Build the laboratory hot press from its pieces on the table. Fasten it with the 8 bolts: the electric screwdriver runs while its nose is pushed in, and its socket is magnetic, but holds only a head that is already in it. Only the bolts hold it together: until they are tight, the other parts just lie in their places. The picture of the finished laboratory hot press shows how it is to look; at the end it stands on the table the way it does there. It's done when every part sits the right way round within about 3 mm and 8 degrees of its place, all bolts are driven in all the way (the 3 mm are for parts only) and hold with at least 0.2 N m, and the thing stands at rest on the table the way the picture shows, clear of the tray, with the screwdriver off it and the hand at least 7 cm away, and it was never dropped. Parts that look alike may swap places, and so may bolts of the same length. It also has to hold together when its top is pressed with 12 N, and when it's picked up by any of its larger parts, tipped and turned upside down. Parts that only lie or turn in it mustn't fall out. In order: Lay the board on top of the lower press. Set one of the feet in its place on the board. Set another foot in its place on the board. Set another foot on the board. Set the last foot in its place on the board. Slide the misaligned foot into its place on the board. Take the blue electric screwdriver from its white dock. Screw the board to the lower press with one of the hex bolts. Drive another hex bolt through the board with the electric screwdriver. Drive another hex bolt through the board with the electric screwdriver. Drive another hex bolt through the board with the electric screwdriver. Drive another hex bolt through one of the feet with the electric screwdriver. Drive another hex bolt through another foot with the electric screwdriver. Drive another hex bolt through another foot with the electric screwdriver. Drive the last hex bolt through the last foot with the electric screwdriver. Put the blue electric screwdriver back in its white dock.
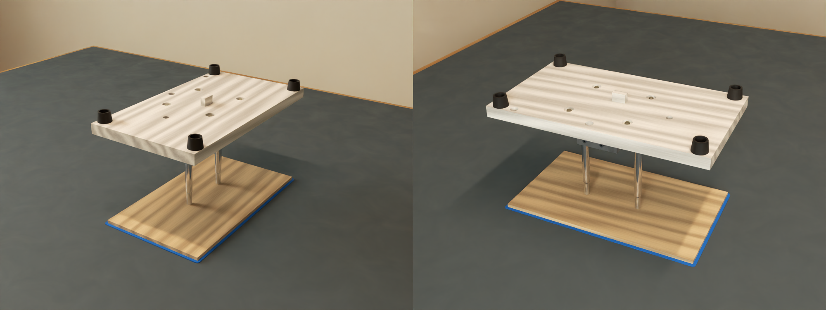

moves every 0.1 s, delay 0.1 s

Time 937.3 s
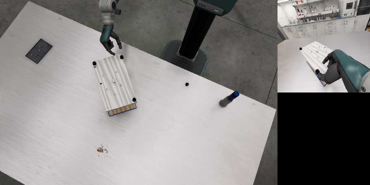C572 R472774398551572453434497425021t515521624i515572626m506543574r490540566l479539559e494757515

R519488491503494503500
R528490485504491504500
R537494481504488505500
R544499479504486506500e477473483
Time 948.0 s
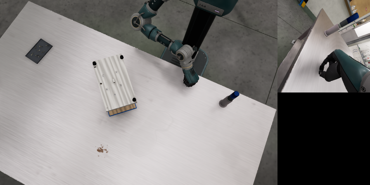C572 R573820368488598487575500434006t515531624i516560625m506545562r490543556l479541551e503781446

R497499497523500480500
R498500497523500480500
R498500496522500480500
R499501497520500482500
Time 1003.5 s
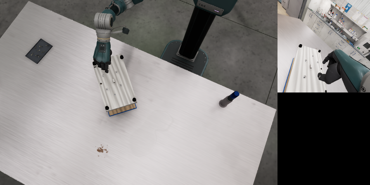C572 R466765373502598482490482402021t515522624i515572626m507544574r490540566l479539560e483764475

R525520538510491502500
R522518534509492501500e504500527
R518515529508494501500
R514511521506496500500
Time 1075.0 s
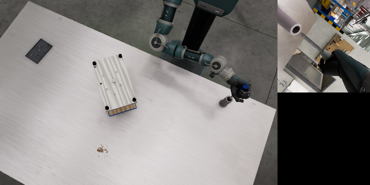C572 R625767324506510401599515507000t535563603i520537568m505536568r491532565l479530563e530772410

R501488501
R501482501
R501482501m500507489l500509484
R501486501
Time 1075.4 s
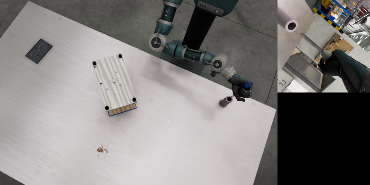C572 R625761324506510401599515507000t535563603i520537568m505536568r491532565l479530563e529769407

hold
R501497501
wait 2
Rm501507489
hold
Rr500508484
B500498500
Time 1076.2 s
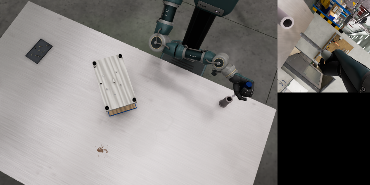C572 R625759324506510401599515507000t535563603i520537568m506536568r491532565l479530563e529768406

B501493500
B502486500
Rm500507489l500508484 B503478500
B504470500
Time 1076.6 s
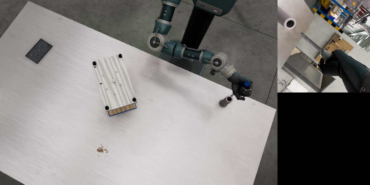C572 R621759325506510401599516507000t535563603i520537568m506536568r491532565l479530563e524768408

B505463500
B505457500
B506451500
Rm499507489 B507446500
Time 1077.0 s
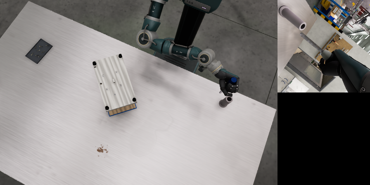C572 R604759331506510401599515507000t535563603i520537568m506536568r491532565l479530563e508768414

B507442500
B507439500
B508437500
B509436500
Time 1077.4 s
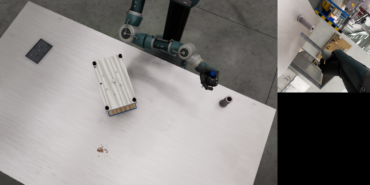C572 R580759339506510401599515507000t535563603i520537568m505536568r491532565l479530563e484768422

Rr499507485 B508435500
Rl499508484 B508435500
Rm500507489 B508436500
B508439500
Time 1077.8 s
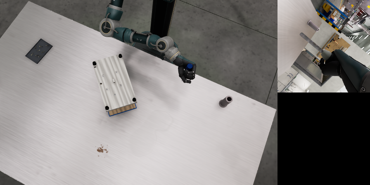C572 R554759348506510401599515507000t535563603i520537568m505536568r491532565l478530563e458768431

B507442500
Rl500508484 B507446500
B506451500
B506457500
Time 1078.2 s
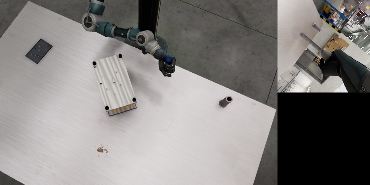C572 R532759355506510401599515507000t535563603i520537568m505536568r491532565l478530563e436768438

B505463500
B504469500
Rm501507489l500509484 B503476500
B502484500
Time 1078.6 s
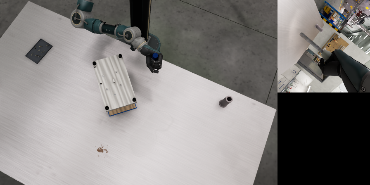C572 R519759360506510401599515507000t535563603i520537568m505536568r491532565l479530563e423768442

B501492500
R502500500
hold
hold
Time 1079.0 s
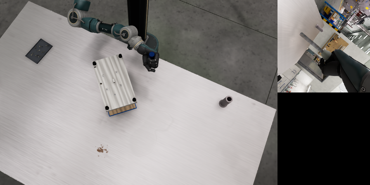C572 R518759360506510401599515507000t535563603i520537568m506536568r491532565l479530563e422768443

Rm500507489
hold
hold
hold
hold
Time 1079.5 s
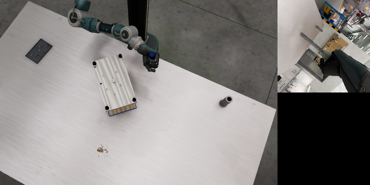C572 R517759360506510401599515507000t535563603i520537568m505536568r491532565l479530563e421768443

hold
Rm499507489
hold
hold
hold
hold
hold
hold
Rm500507489
hold
hold
hold
hold
Rl500508484
Rm501507489
hold
hold
hold
hold
hold
hold
Rm500507489
hold
hold
hold
hold
Rm499507489
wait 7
Rm500507489
hold
hold
hold
hold
Rm501507489
hold
hold
Rl499508484
hold
hold
hold
Rm500507489l500509484
hold
hold
hold
hold
hold
Rm499507489
hold
hold
hold
hold
hold
Rr500508485
hold
Rm500506489
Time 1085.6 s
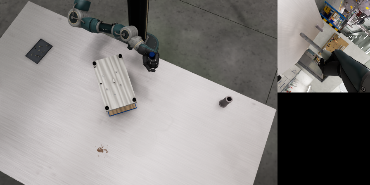C572 R517759360506510401599515507000t535563603i520537568m506536568r491532565l479530563e421768443

hold
hold
hold
hold
hold
Rm501507489
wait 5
Rm500507489
Rr499507484
hold
hold
Rm499507489
hold
hold
hold
hold
R497497499501501501500
R491494495502502502500m500507489
R484489490503503503500
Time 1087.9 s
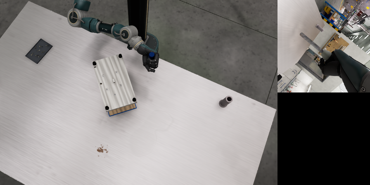C572 R516758359504511401598516506000t535563603i520537568m505536568r491532565l479530563e420766442

R478485486503505505500
R471481484504506506500r499508485
R465478483505507507500
R461479482506507507500
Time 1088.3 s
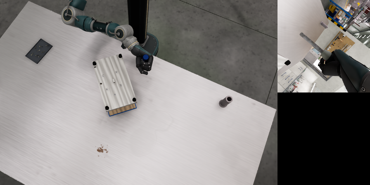C572 R503751352495516401597524499000t535563603i520537568m505536568r491532565l479530563e414756438

R460483482507507508500
R457488483508507508500
R455492484508508508500m501507489
R453497486508508508500
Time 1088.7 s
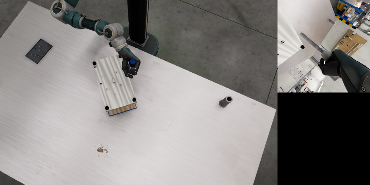C572 R485747345483524405593535492000t535563603i520537568m505536568r491532565l479530563e406742436

R452500487508507507500
R452503489508507507500
R453505491509507507500
R453507493509507506500m500507489
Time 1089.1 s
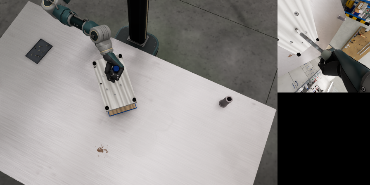C572 R464748341471533410588546488000t535563603i520537568m506536568r491532565l479530563e399735439

R452508494509506506500
R451512497509506506500
R451515499509506505500
R452519501509506504500r500508485
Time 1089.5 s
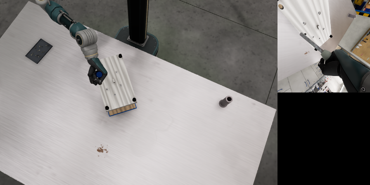C572 R443754339460540418583554487000t535563603i520537568m506536568r491532565l479530563e392732443

R455522503509505504500
R456525506509505503500
R457526509509504503500m499507489
R457526510509504502500
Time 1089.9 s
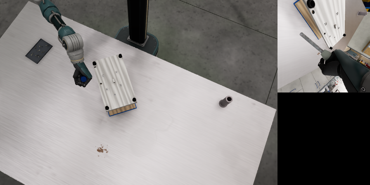C572 R423764342453548426580559488000t535563603i520537568m506536568r491532565l479530563e387733448

R457527511509504502500
R456528512509505501500
R456527513509504501500
R457525514508504501500
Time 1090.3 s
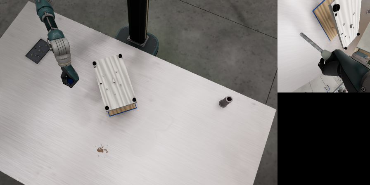C572 R404776347448556435578562491000t535563603i520537568m505536568r491532565l479530563e383736453

R458525516508504500500r499508485
R459525518508504499500m500507489
R458525520509503498500
R458524522508503498500e491503513
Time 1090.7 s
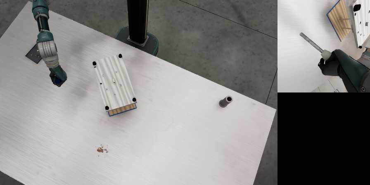C572 R386788355446563445578562494000t535563603i520537568m505536568r491532565l479530563e379738459

R459523523508503497500
R460523524507503497500
R461523526507503496500
R461523528506503495500
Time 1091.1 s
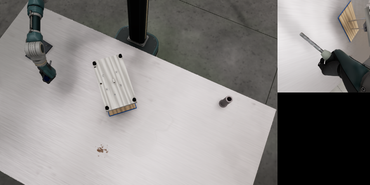C572 R368798365447571454581559497000t535563603i520537568m505536568r491532565l479530563e375741465

R460520529506503495500
R461520530505503494500
R462519531504503494500e496504511
R463518533503503493500
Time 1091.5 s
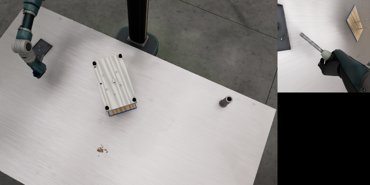C572 R352808377451578461585552497000t535563603i520537568m505536568r491532565l479530563e373743471

R465514533502503493500m501507490
R470514531501502493500
R475512527501501494500
R482510522500501495500
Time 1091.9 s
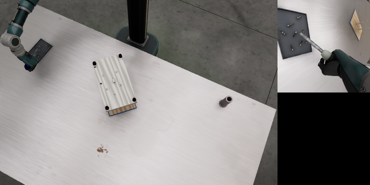C572 R338814390458583463590543495000t535563603i520537568m506536568r491532565l479530562e372745476

R488506516500501497500
R494503510500501498500m500507490
R498500504
hold
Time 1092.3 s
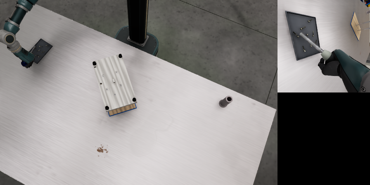C572 R334817395461584463591540494000t535563603i520537568m506536568r491532565l479530562e371746478

hold
hold
hold
Rm499507490l499509485
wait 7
R502498501m500507490
Rl500509485
Rr499508486
R502498501
hold
hold
Rm501507490
hold
hold
hold
hold
hold
Rm500507490
hold
hold
hold
hold
Rm499507490
hold
hold
hold
hold
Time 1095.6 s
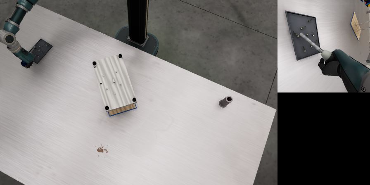C572 R334817394461584463591540494000t535564603i520537568m505536568r491532565l479531563e371746478

hold
hold
hold
Rm500507489
hold
hold
Rl499509486
hold
Rm501507490
hold
hold
hold
hold
Rr500508486
hold
Rm500507489l500509485
hold
hold
Rr499508486
hold
Rm499507489
hold
hold
hold
hold
hold
Ri501507490l499508485
hold
Rm500507490
hold
hold
Rl500509485
hold
hold
Rm501507489
hold
hold
hold
hold
hold
Rm500507490l500508484
hold
hold
hold
hold
Rm499507490
hold
hold
hold
hold
hold
Rl500509485
Rm500507490r499508486
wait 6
Ri501508491
Rm501507490
hold
Rl499508485
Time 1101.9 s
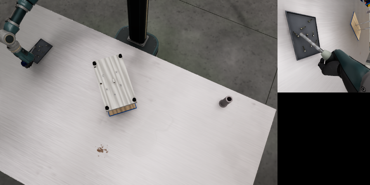C572 R334817394461584463591540494000t535564603i520537568m505536568r491532565l479530562e371746478

hold
hold
Rm500507490
Rl500509485
hold
hold
hold
hold
Rm499507490
Ri501508490
hold
hold
hold
hold
Rm500507490
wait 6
R501498500500501502500
R497498499501504506500m501507490
R494499499502506510500
R493500498501507511500l499509486
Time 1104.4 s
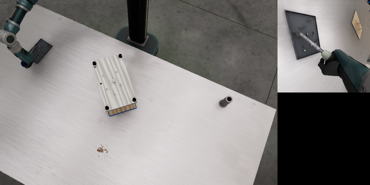C572 R333817394455582466589545491000t535564603i520537568m506536568r491532565l479530562e371746479

R494500498500506509500
R497500499
Rm500507490
hold
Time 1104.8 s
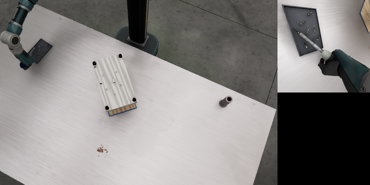C572 R330817393444577469583554486000t535564603i520537568m506536568r491532565l479530562e371746479

Ri500507490l500509485
hold
hold
hold
Rm499507490
hold
hold
hold
hold
Ri501507490
Rm500507490r500508487
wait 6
Rm501507490
hold
Rl499508485
hold
Rr499508486
hold
hold
Rm500507490
hold
Rl500509485
Ri501507490m499507489
hold
hold
hold
hold
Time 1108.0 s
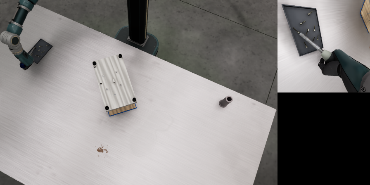C572 R330817393445577469583554486000t535564603i520537568m505536568r491532565l479530562e371746479

hold
hold
hold
hold
Rm500507490
hold
hold
hold
hold
hold
hold
hold
Rm501507490
hold
hold
hold
hold
hold
Rm500507490
hold
Rr499508486
hold
Rm499507490
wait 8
Rm500507489
hold
hold
Rl499508485
hold
hold
Rm501507490
hold
Ri501508491
Rl500509485
hold
hold
Rm500507490
hold
hold
hold
Rm499507490
Ri501507490
hold
hold
hold
hold
R502501501501500500500
R502504502501499500500
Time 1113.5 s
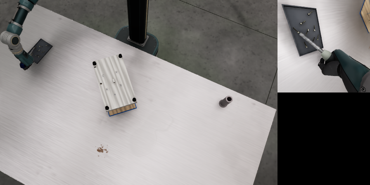C572 R330817393444577469583554486000t535564603i520537568m505536568r491532565l479530562e371746479

R502506502e503500495
R502505501m500507489
R502501502
R502500504
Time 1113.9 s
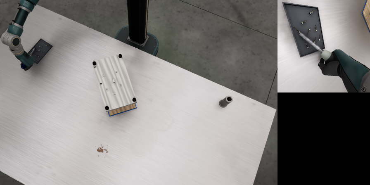C572 R330820394445577469583554487000t535564603i520537568m505536568r491532565l479530562e371746478

R501498505
R501498505
R502498505
R502498506
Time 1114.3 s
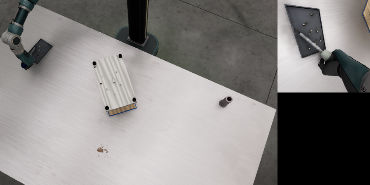C572 R330820395445577469583554487000t535564603i520537568m505536568r491532565l479530562e371746480

R501498507m501507490
R501499508
R504499508
R506498510
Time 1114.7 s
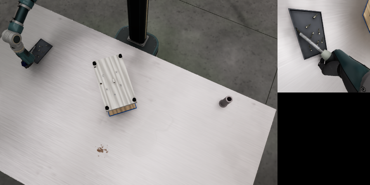C572 R330820398445577469583554487000t535564603i520537568m506536568r491532565l479530562e370746483

R508498511
R508499512
R508499512
R508498511m500507489
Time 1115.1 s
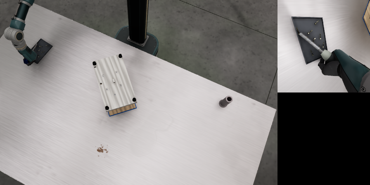C572 R333820403445577469583554487000t535564603i520537568m506536568r491532565l479530562e368746490

R507498508
R505499506
R505500505i500508490m499507490
R504499505
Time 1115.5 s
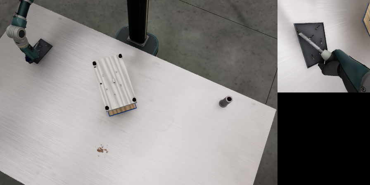C572 R335820405445577469583554487000t535564603i520537568m506536568r491532565l479530562e367745493

Rr500508486
hold
hold
hold
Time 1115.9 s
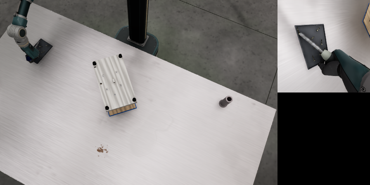C572 R335820406445577469583554487000t535564603i520537568m505536568r491532565l479530562e367745494

hold
Ri501507490
Rr499508486
Rm500507490
hold
hold
hold
hold
Rm501507489
hold
hold
Ri501507490
hold
hold
Rm500507490
hold
hold
hold
hold
Rm499507490
hold
hold
Rl499508486
hold
hold
Rm500507490
hold
hold
hold
Rl500509485
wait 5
Rm501507490
hold
R500498499
R499498497
R495498499500504500500m500507490
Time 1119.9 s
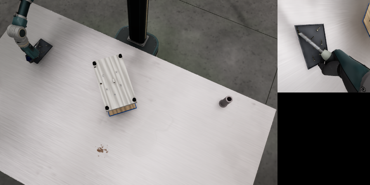C572 R335820405445577469583554487000t535564603i520537568m506536568r491532565l479530562e367745493

R492498504500509500500
R491498508500511500500
R494498508500510500500
R498498507501507500500
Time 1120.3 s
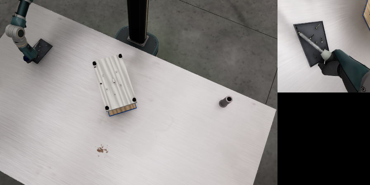C572 R331820407441577476581554477000t535564603i520537568m506536568r491532565l479530562e367745494

R501498506501504500500
R503498504m499507490
R503499503
hold
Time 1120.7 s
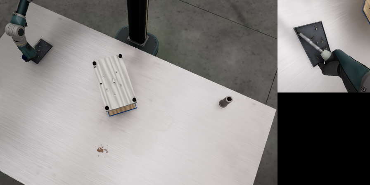C572 R331820409440577479579554473000t535564603i520537568m505536568r491532565l479530562e366745495

hold
hold
hold
hold
Rm500507490
hold
hold
hold
Rm501507490
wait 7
Ri502508491m500507489
hold
hold
hold
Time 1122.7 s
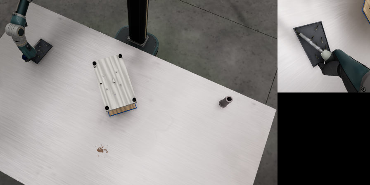C572 R331820409440577479579554473000t535564602i520538568m506536568r491532565l479530562e366745495

hold
Ri501507490
Rm499507490
hold
hold
hold
Ri500507490
hold
hold
Rm500507489
hold
hold
Rm501507489
hold
Ri501507490
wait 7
Rm500507489
hold
hold
R503499502
R503499500
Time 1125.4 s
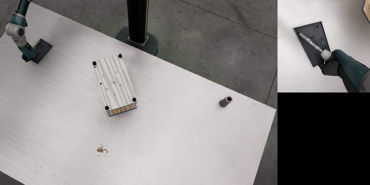C572 R331820409440577479579554473000t535564602i520537568m506536568r491532565l479530562e366745495

R503499499
R501499499
Rm499507490
R501499501
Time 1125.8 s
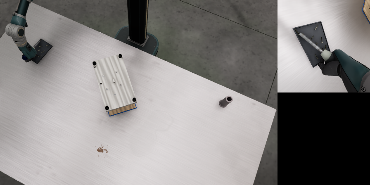C572 R330820408440577480580554473000t535564603i520537568m506536568r491532565l479530562e367745494

R502498502
R502498503
hold
R501499502i502507490
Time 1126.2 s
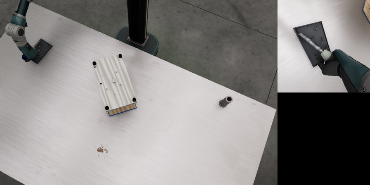C572 R331820409440577479580554473000t535564602i520537568m505536568r491532565l479530562e367745495

Rm500507490
Rr500508486l499509486
Ri501507490
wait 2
Rm500507490l500509486
